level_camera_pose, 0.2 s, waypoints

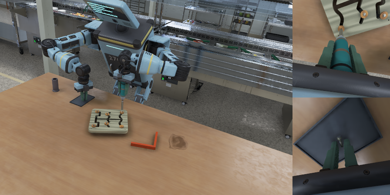R -332 823 1343, 1 100 0, 76 0 65, 13. L -65 648 1174, 0 100 0, -90 0 43, 30. Base. Camera 838, 5 50 87, 99 -11 0
R417706586501600500576500565013 L484662544500600500410500543030 B500500500

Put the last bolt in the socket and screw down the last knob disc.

L483662544500600500410500543001
